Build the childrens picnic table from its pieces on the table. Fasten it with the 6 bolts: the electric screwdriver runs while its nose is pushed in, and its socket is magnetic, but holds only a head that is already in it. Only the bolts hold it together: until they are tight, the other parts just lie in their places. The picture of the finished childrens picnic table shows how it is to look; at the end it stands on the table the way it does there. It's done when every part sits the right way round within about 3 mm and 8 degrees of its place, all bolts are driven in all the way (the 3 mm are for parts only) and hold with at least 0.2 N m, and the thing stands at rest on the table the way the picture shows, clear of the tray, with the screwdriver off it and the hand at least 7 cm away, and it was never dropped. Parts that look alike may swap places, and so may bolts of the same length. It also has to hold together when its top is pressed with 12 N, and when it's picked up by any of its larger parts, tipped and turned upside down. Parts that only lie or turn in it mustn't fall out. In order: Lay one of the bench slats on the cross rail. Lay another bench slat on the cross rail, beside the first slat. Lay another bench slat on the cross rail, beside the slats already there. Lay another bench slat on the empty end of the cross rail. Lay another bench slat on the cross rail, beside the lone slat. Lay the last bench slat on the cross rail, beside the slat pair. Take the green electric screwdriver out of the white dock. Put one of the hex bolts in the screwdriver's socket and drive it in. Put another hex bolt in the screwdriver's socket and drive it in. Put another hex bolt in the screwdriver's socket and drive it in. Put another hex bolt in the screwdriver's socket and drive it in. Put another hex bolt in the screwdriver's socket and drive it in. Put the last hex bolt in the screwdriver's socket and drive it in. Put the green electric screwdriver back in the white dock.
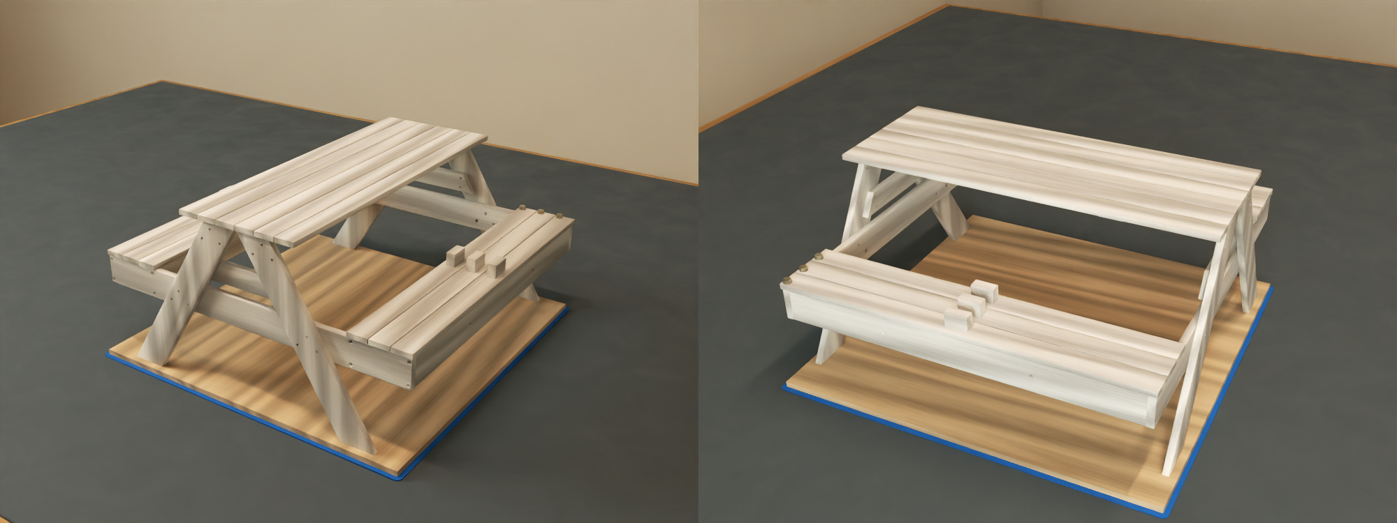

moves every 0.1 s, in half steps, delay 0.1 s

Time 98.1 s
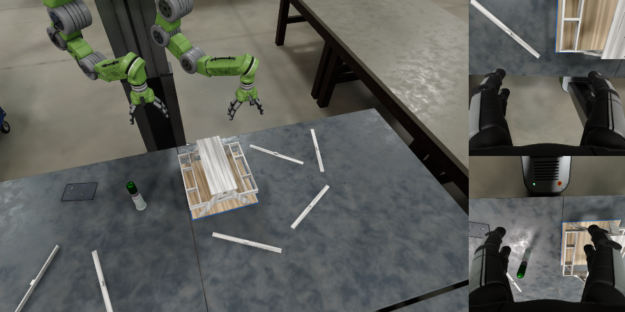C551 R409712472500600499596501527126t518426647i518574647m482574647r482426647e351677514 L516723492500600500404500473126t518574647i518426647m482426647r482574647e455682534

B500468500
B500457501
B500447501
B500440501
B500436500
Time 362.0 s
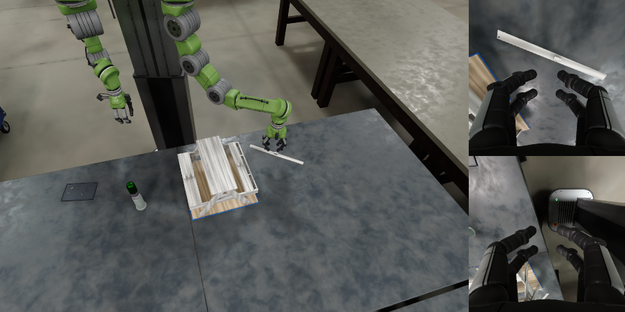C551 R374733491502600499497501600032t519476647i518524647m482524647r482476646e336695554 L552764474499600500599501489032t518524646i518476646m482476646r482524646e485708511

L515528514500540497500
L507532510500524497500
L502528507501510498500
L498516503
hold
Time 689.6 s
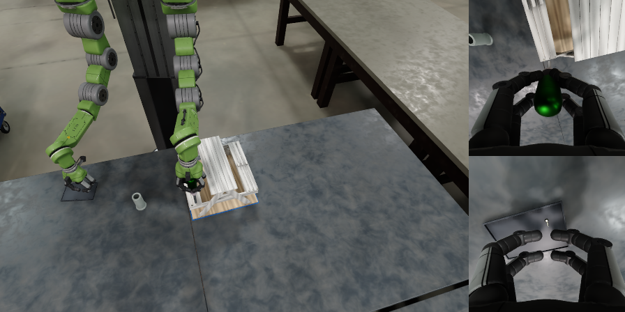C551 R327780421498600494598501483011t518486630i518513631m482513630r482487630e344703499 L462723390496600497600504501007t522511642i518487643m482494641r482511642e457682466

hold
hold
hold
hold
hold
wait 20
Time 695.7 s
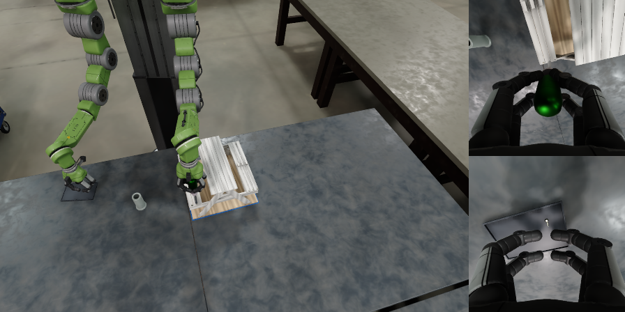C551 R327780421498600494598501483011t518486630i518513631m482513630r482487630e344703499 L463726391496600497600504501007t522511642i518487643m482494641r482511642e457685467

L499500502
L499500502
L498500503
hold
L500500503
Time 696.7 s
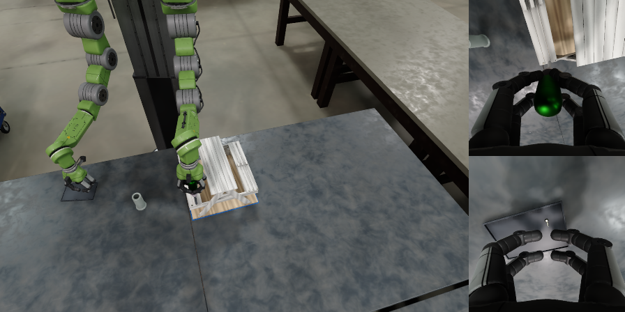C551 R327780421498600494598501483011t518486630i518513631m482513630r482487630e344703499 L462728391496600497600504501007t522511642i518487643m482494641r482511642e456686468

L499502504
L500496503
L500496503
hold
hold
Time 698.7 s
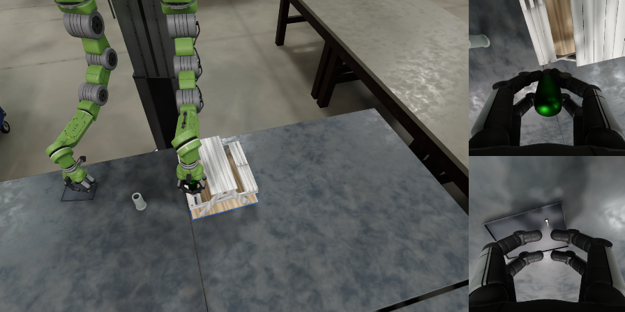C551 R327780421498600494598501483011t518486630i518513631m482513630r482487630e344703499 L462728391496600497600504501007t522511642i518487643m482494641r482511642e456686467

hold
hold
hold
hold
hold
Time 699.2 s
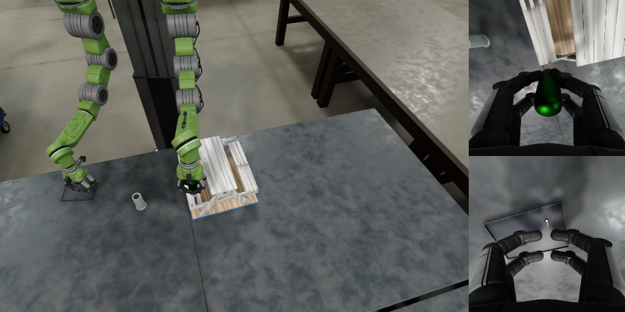C551 R327780421498600494598501483011t518486630i518513631m482513630r482487630e344703499 L462728391496600497600504501007t522511642i518487643m482494641r482511642e456686467

L499498504
L499502504
L499506504
L499508504
hold
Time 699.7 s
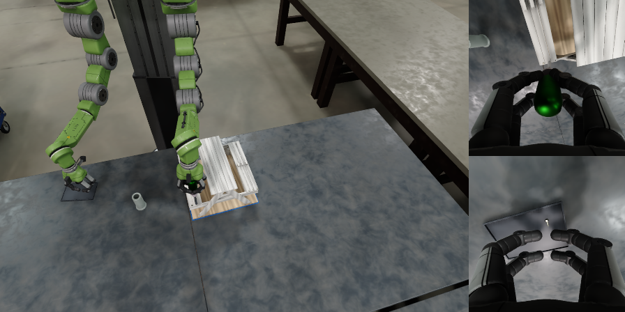C551 R327780421498600494598501483011t518486630i518513631m482513630r482487630e344703499 L462728391496600497600504501007t522511642i518487643m482494641r482511642e456686468

hold
L500506503
hold
hold
Le500496503
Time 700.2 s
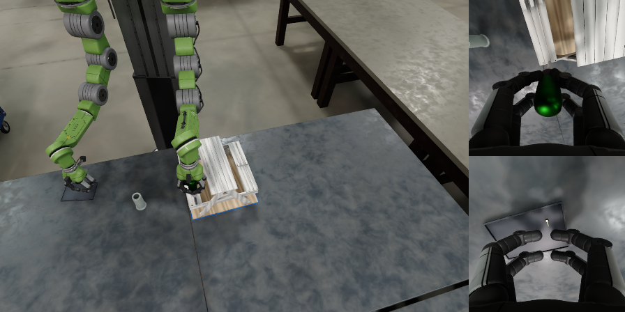C551 R327780421498600494598501483011t518486630i518513631m482513630r482487630e344703499 L462729391496600497600504501007t522511642i518487643m482494641r482511642e456686468

L499506504
L499508504
hold
L501508506
hold
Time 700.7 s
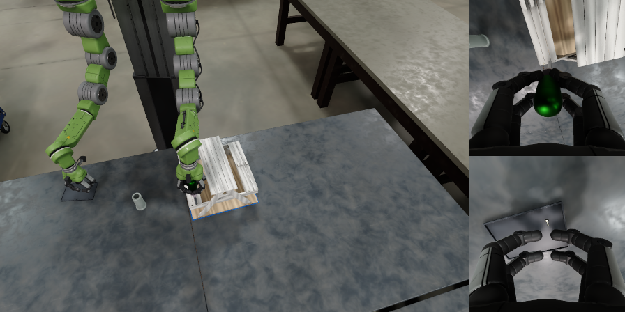C551 R327780421498600494598501483011t518486630i518513631m482513630r482487630e344702499 L462729391496600497600504501007t522511642i518487643m482494641r482511642e456685468

hold
L500508503m500518489
hold
hold
hold
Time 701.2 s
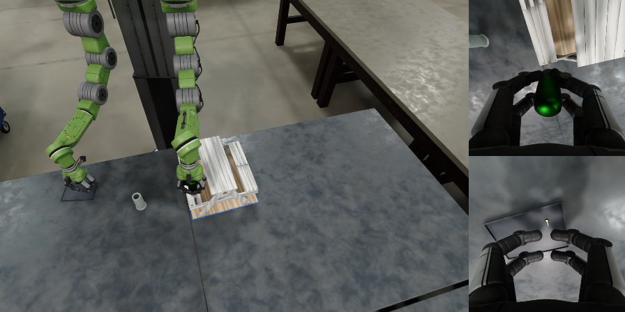C551 R327780421498600494598501483011t518486630i518513631m482513630r482487630e344702499 L462729391496600497600504501007t522511642i518487643m482494641r482511642e456685468

hold
hold
L499508504
hold
hold
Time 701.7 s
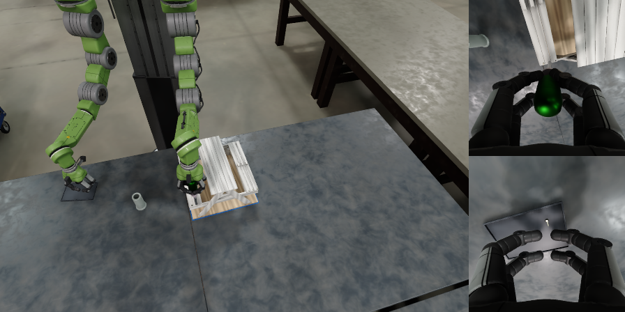C551 R327780421498600494598501483011t518486630i518513631m482513630r482487630e344702499 L462729391496600497600504501007t522511642i518487643m482494641r482510642e456685468

L502508504
hold
L501508506
L499508504
hold
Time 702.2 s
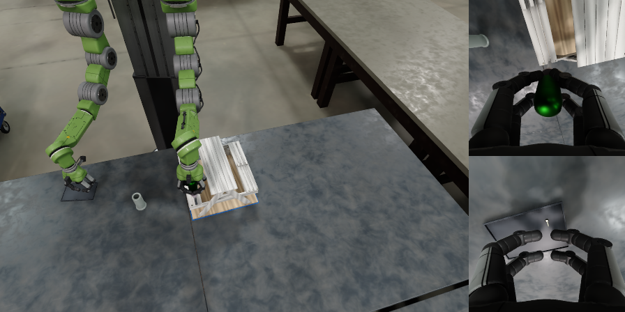C551 R327780421498600494598501483011t518486630i518513631m482513630r482487630e344702499 L462729391496600497600504501007t522511642i518487643m482494641r482510642e456686468

hold
hold
hold
hold
hold
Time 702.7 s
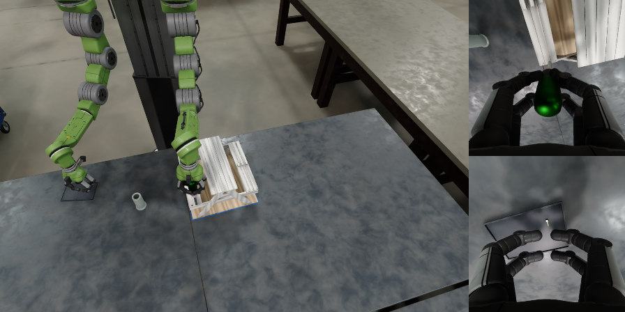C551 R327780421498600494598501483011t518486630i518513631m482513630r482487630e344702499 L462730391496600497600504501007t522511642i518487643m482494641r482510642e456686468

hold
hold
hold
hold
hold
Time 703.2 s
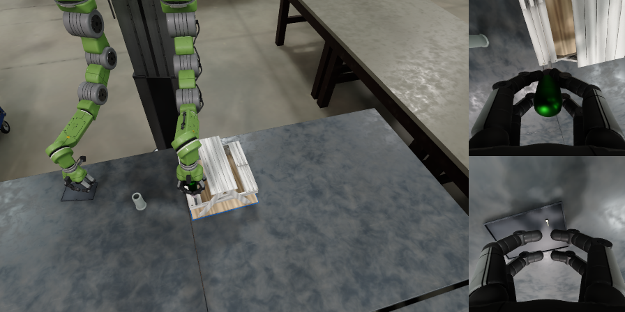C551 R327780421498600494598501483011t518486630i518513631m482513630r482487630e344702499 L462730391496600497600504501007t522511642i518487643m482494641r482510642e456686468

hold
hold
hold
hold
L501506506500502500500
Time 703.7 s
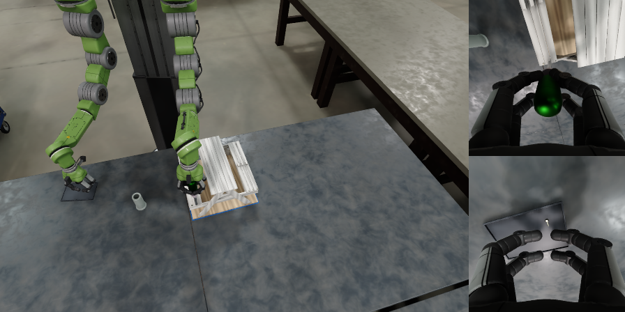C551 R327780421498600494598501483011t518486630i518513631m482513630r482487630e344702499 L462730391496600497600504502007t523510642i518487643m482495640r482511642e456686468

hold
hold
L499506504
L500508503
hold
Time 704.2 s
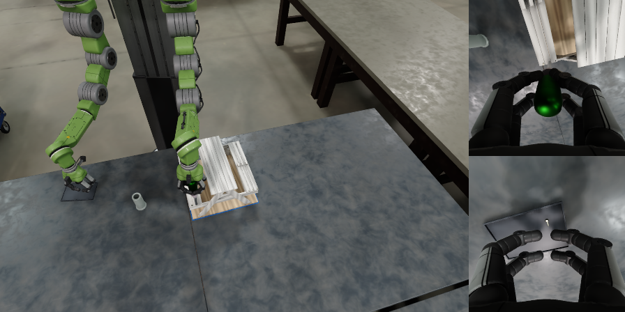C551 R327780421498600494598501483011t518486630i518513631m482513630r482487630e344702499 L462730391496600496600504501007t523510642i518487643m482495641r482511642e456686468

hold
hold
L499508504
L499506504
L501500506
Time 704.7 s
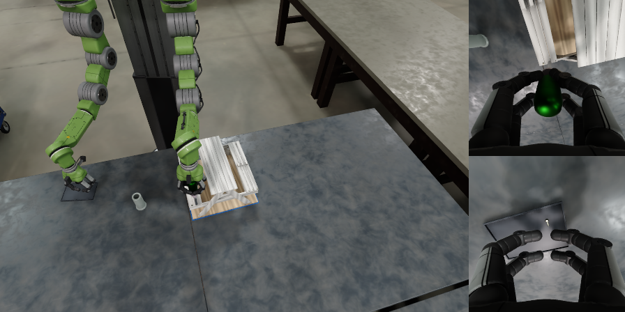C551 R327780421498600494598501483011t518486630i518513631m482513630r482487630e344702499 L462730391496600497600504501007t523510642i518487643m482495641r482511642e456686468

L502494504
L502490504
L500486503
L500480503
L498470499
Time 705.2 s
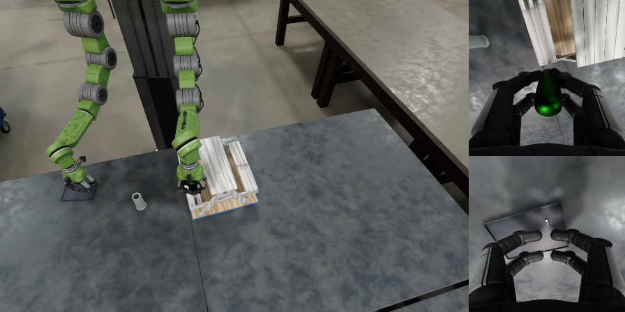C551 R327780421498600495598501483011t518486630i518513631m482513630r482487630e344702499 L463729391496600497600504501007t523510642i518487643m482495641r482511642e456686468

L498468496
L498472493
L499484494
hold
hold
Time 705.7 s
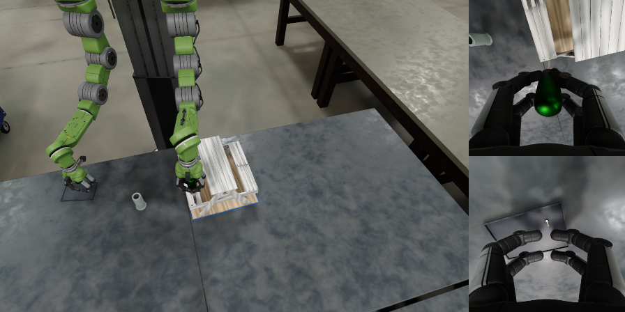C551 R327780421498600494598501483011t518486630i518513631m482513630r482487630e344702499 L462723390496600497600504501007t523510642i518487643m482495641r482511642e456682466

L499496504
hold
hold
hold
hold
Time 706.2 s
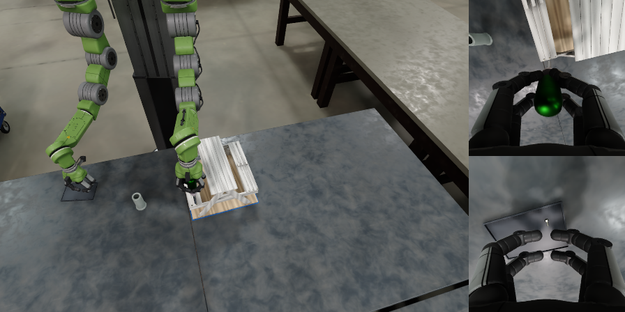C551 R327780421498600494598501483011t518486630i518513631m482513630r482487630e344702499 L462723390496600497600504501007t523510642i518487643m482495641r482511642e456682466

hold
hold
hold
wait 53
R500502503500506500500
R498514503500518500500
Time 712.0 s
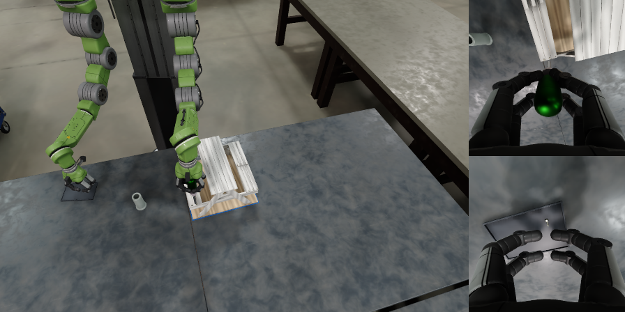C551 R327780421498600494598501483011t518486630i518513631m482513630r482487630e344702499 L462724389496600497600504501007t523510642i518487643m482495641r482511642e456682466

R498526503500528500500
R498530503500528500500
R499526502498520499500
R500518503498510499500
R500512503
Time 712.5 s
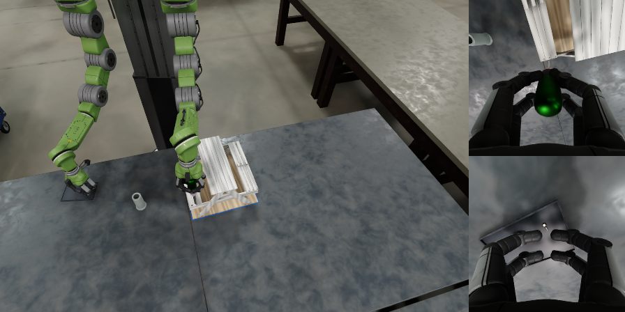C551 R327786421498600495593500464011t518486630i518513631m482513630r482487630e344704498 L462724389496600497600504501007t523510642i518487643m482495641r482511642e456682466

R500504503
R500500503499500502500
hold
hold
R499498502
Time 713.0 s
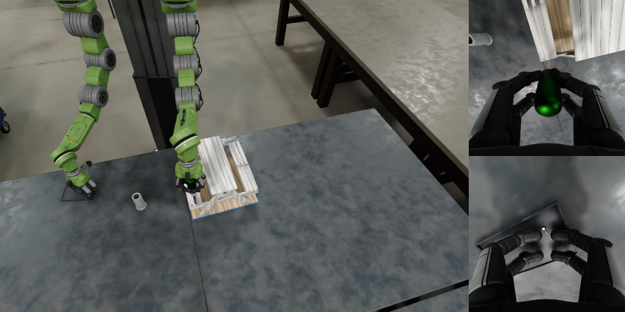C551 R327787421497600495593501463011t518486630i518513631m482513630r482487630e344704498 L462724389496600497600504501007t523510642i518487643m482495641r482511642e456682466

hold
R500502503
R499506504
R500508503
R499506502
R500508503
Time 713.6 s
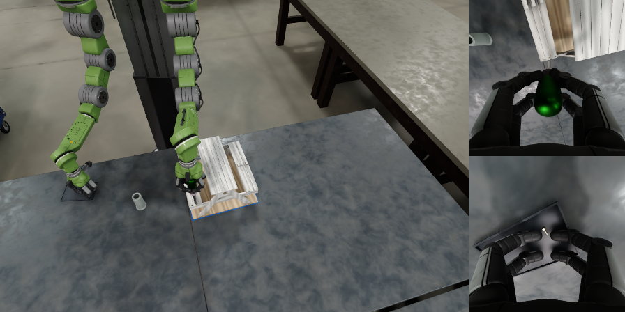C551 R327788421497600494593501463010t518487630i518513630m482513630r482487630e344705498 L462723390496600497600504501007t523510642i518487643m482495641r482511642e456682466

Rt500500501i500501501
hold
R499506504t500501501i500500501m500499500r500501500
Rt500501500i500498500m500497499r500503499
Rt500503499i500495498m500494497r500506497
Rt500503499i500494498m500493497r500507497
Rt500503499i500494498
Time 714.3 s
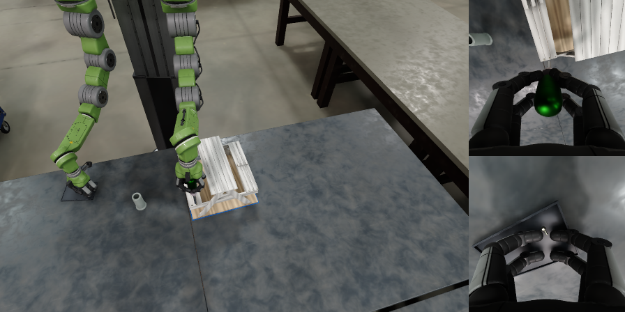C551 R327788421497600494593500463008t518488629i518512629m482511629r482489630e343705498 L462724389496600497600504501007t523510642i518487643m482495641r482511642e456682466

Ri500495499r500504499
Rt500501500i500497500m500499500r500501500
Rt500502500i500497500m500497500r500503500
Ri500499501m500498500r500502500
R501506506t500502500i500497500m500497499r500503499
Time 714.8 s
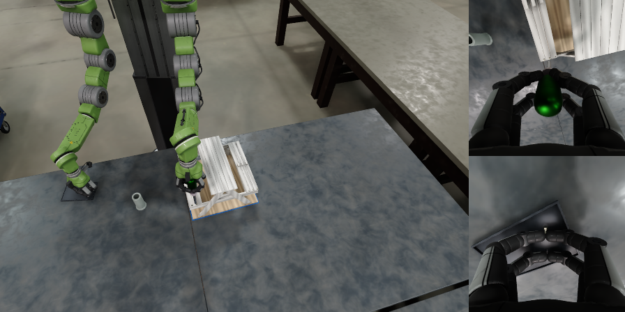C551 R327789421498600494593500463000t518491628i518506628m482507628r482493628e343705498 L462723389496600497600504501007t523510642i518487643m482495641r482511642e456682466

Rt500502500i500496499m500496498r500504498 L500496503
hold
R501508506r500504498
Rt500503499
Ri500496498
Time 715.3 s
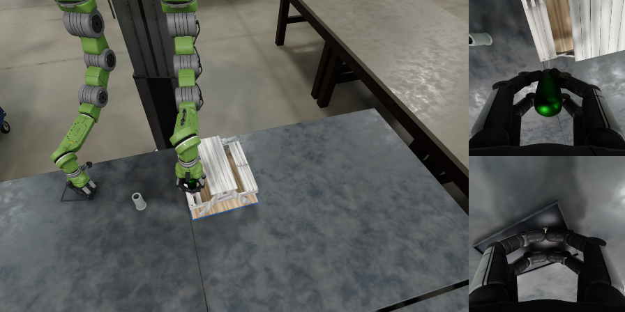C551 R327789421497600494593500463000t518492628i518506628m482506628r482494629e343705498 L462723390496600497600504501007t523510642i518487643m482495641r482511642e456681466

Rr500504498
hold
Rt500503500
hold
Re502538507
hold
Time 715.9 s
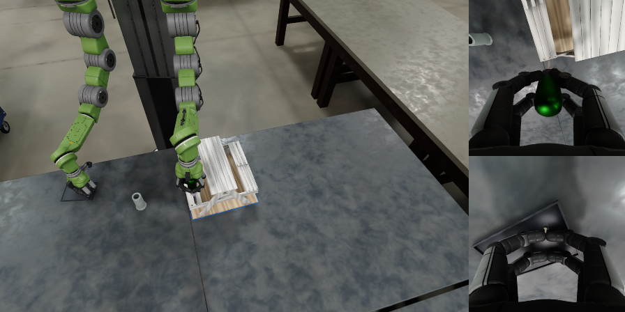C551 R327789421497600494593500463000t518492629i518506628m482506628r482494629e343705497 L462723390496600497600504501007t523510642i518487643m482495641r482511642e456681466

hold
R501506506t500502500
R501504506
R502502504
R501498506
R501492506
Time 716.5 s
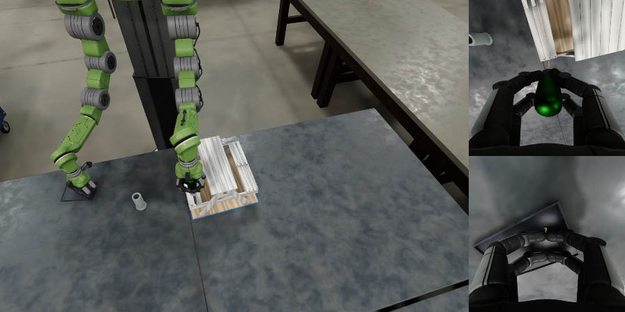C551 R327789421497600495593501463000t518492629i518506629m482506628r482494629e344709499 L462723389496600497600504501007t523510642i518487643m482495641r482511642e456683465

R499486504t500503499i500495497m500495498r500505498
R499480502
R500486503
Rt500503499i500496499
hold
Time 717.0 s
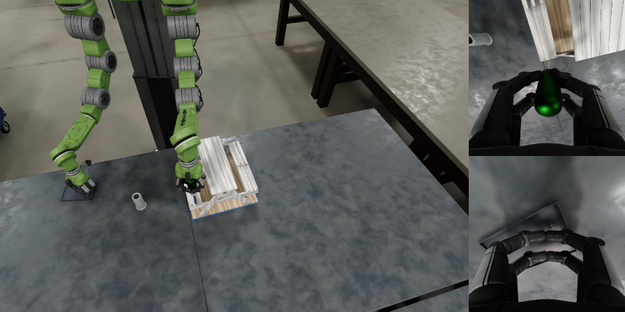C551 R327786421497600494593501463000t518493629i518505628m482506629r482494629e344709500 L462723389496600497600504501007t523510642i518487643m482495641r482511642e457683466

hold
Rm500494498r500506498
hold
Ri500496498
Rt500503498i500495498r500506497
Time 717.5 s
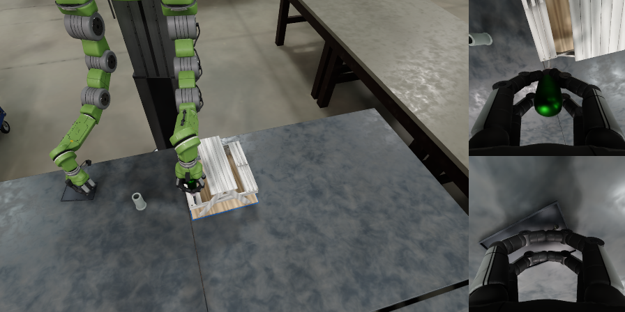C551 R327786421497600494593501463000t518494630i518504629m482506630r482494630e344709500 L462723389496600497600504501007t523510642i518487643m482495641r482511642e457683466

Rm500494497
hold
R499494502
R500488500t500504498
hold
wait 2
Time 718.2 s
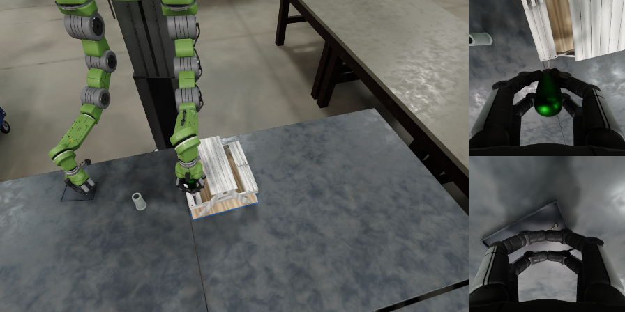C551 R327784421497600494593501463000t518494630i518504629m482506630r482494630e344708500 L462723389496600497600504501007t523510642i518487643m482495641r482511642e456683466

Ri500495497m500493497r500507497
hold
hold
Rr500507496
Rm500493496
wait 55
R499496502
R499490502t500501499i500499498m500497497r500503497
R499484502t500496500i500505500m500503499r500496499
R500480503t500493501i500509501m500507500r500493500
R500482503m500507501r500493501
R500488503r500495501
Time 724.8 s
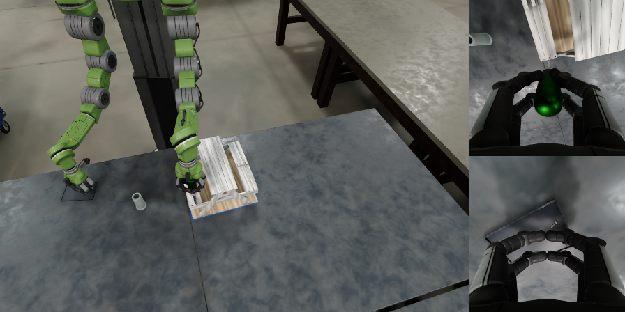C551 R327782421497600494593501463001t518491630i518508629m482508630r482491630e344708500 L462723389496600497600504501007t523510642i518487643m482495641r482511642e457683466

hold
Rt500499500
hold
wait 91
R500500503498506499500
R500504503498522499500
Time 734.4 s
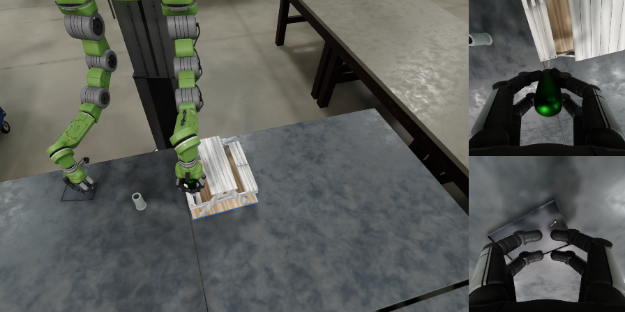C551 R327781421497600494593501463011t518486631i518513631m482513631r482487631e344708500 L462723389496600497600504501007t523510642i518487643m482495641r482511642e457683466

R502506504500534500500
R502506504500538500500
R501508506500538500500
R501508506500538500500
R500508503500538500500
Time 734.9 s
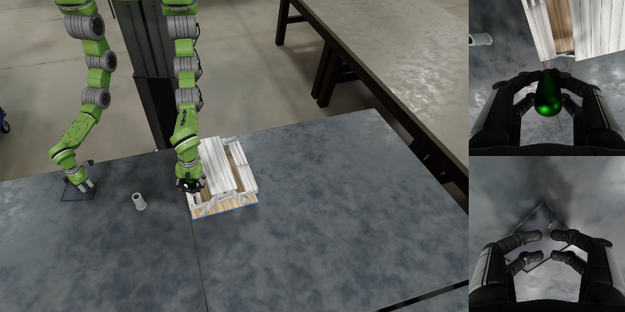C551 R327783422496600495578500437011t518486631i518513631m482513631r482487631e344709500 L462723389496600497600504501007t523510642i518487643m482495641r482511642e456683466

R500508503500538500500
R500508503500536500500
R501510506500532500500
R501512506498524499500
R499512504
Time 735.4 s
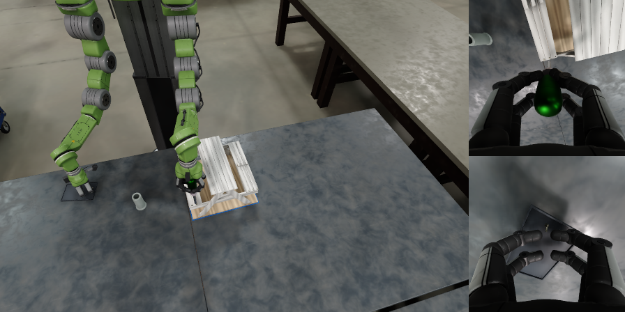C551 R327785422495600497555500416011t518486631i518513631m482513631r482487631e344710500 L462723389496600497600504501007t523510642i518487643m482495641r482511642e457683466

R500510503500504500500
R500504503
hold
hold
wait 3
R500502503
